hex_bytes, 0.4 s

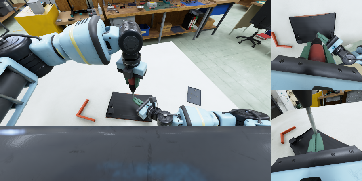R -6 491 262, -68 28 68, 71 0 71, 2. L -15 343 273, 0 100 -3, 92 -1 -40, 36. Base. Head 0 56. Camera 1364, 0 83 56, 100 0 0

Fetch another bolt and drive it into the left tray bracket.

7FF7FF7F6800800800FFF7FF81A80C7F18142B6FF8800800800800800
